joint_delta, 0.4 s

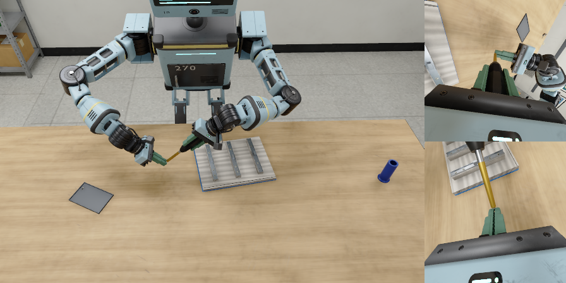R joints 112 48 -104 95 -56 44 -64, 525 -144 838, 0 68 -73, 100 -1 0, 2. L joints 95 24 -65 92 92 -67 59, 528 -32 940, -2 -70 -71, -1 -71 70, 29. Torso joints 393. Base. Camera 1385 19 1871, -68 3 -73, 4 100 0

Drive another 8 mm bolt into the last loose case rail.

R539481468511454509567499 L498502501503500502559471 B500500500
